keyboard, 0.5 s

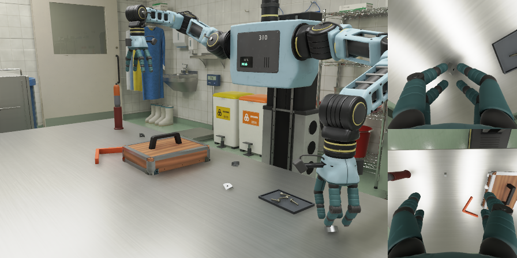R -231 59 1441, 0 100 0, 63 0 -78, 112, tips 19 -66 131, 19 66 131, -19 66 131, -19 -66 131. L 289 332 651, 0 100 0, -3 0 100, 15, tips 19 16 131, 19 -16 131, -19 -16 131, -19 16 131. Base. Camera 366, 0 22 98, 100 1 0

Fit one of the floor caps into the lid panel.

L> a1
